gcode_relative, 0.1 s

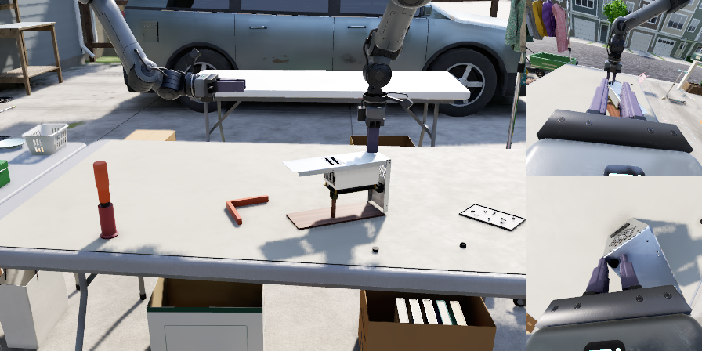R 496 -159 183, -1 0 -100, -87 -50 0, 24. L 315 171 356, 50 -87 0, -87 -50 0, 24. Base. Camera -823 -770 642, 74 57 -36, 60 -80 -2

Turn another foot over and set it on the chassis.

T1 G91 G1 X0.1 Y0.0 Z3.0
